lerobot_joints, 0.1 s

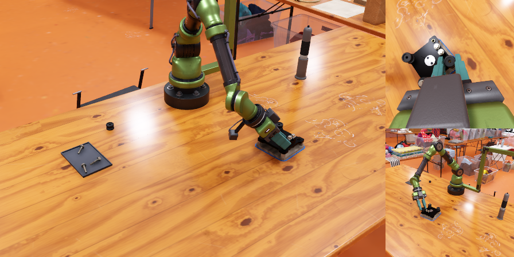R joints 25 38 11 105 41 56 -141, 466 23 61, 28 65 -71, 92 -39 1, 25. Camera 1199 -852 815, -68 50 -54, 59 81 1
{"j1.pos": 24.9, "j2.pos": 38.2, "j3.pos": 11.0, "j4.pos": 104.7, "j5.pos": 40.9, "j6.pos": 55.7, "j7.pos": -141.4, "grip.pos": 27}

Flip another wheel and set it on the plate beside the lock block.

{"j1.pos": 24.9, "j2.pos": 38.5, "j3.pos": 11.1, "j4.pos": 104.8, "j5.pos": 41.2, "j6.pos": 55.4, "j7.pos": -141.6, "grip.pos": 0}
